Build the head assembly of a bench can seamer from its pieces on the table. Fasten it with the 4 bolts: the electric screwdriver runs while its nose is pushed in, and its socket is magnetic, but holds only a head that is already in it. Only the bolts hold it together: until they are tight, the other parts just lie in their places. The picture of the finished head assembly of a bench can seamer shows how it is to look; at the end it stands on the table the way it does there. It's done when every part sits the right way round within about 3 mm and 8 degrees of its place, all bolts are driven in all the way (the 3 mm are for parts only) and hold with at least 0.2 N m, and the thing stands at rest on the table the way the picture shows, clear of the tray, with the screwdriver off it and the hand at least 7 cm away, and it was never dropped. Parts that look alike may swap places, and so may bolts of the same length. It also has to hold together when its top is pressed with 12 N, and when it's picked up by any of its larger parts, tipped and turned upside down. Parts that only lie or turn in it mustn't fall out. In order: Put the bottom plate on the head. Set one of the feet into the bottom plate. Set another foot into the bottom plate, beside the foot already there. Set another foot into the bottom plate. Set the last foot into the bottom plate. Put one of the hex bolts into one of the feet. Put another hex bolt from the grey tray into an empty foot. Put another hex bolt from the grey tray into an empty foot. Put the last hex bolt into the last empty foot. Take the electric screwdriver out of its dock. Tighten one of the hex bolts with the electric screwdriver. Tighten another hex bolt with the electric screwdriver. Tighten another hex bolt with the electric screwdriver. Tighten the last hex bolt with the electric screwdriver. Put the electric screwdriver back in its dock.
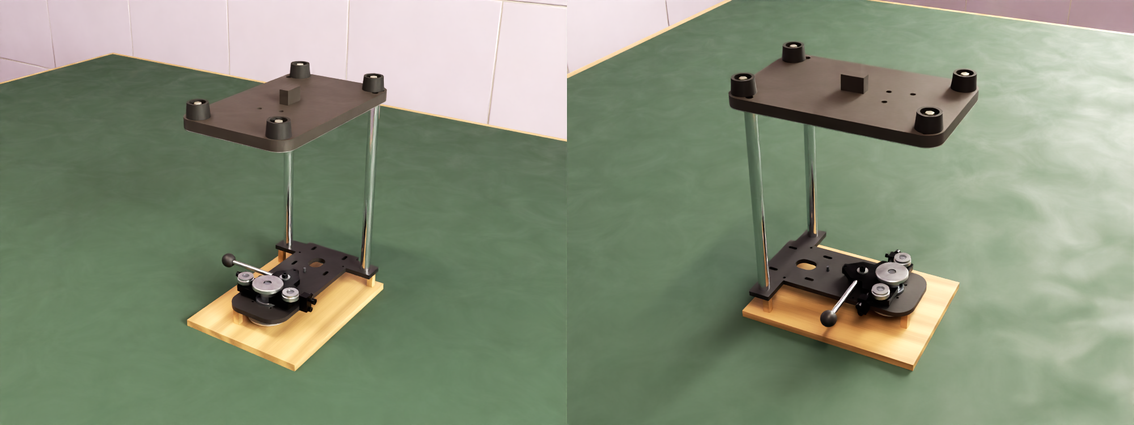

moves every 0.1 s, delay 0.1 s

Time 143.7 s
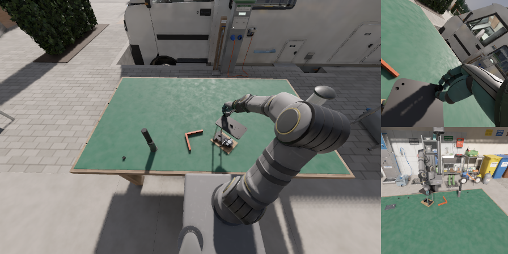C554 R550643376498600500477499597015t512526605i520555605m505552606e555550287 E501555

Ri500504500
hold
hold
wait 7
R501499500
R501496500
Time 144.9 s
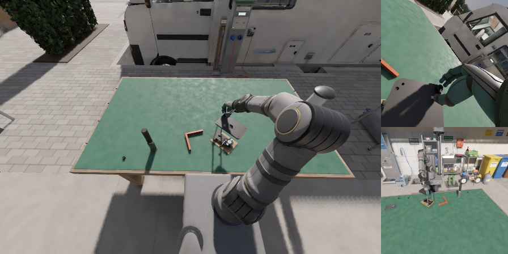C554 R550643376498600500477499597028t512519604i520560605m505560606e555550287 E501555

R502492500
R502488500
R504484500
R504482500
R505484500500500501500
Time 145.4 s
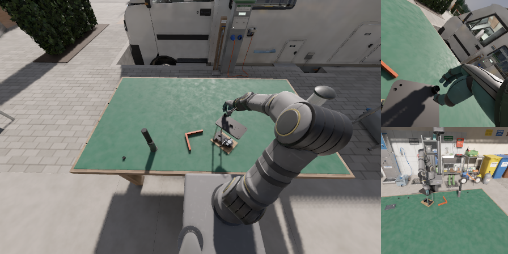C554 R550639375498600500477499597028t512519604i520560605m505560606e554549286 E501555

R504488500
R503493500
hold
hold
hold
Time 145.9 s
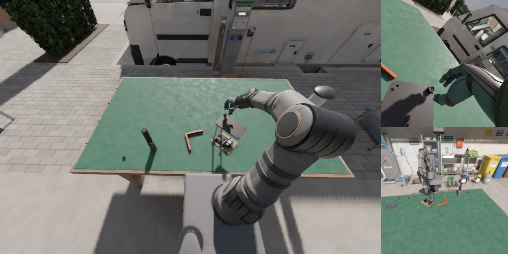C554 R551635375497600501477499597028t512519604i520560605m505560606e553548284 E501555

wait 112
R500499501
R500496500
R503493499
R508490495500499500500
R517488490500497500500t500499500i500501500m500501500
R529486481500495500500
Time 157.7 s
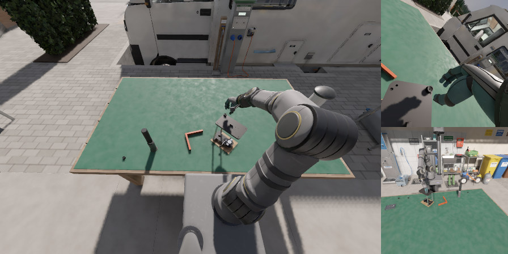C554 R552633375497600501476499597028t512519604i520560605m505560606e553548283 E501555

R541487474500493499500
R549490469500492499500
R553497466500491500500
R554506467500490500500
R553517468500490500500
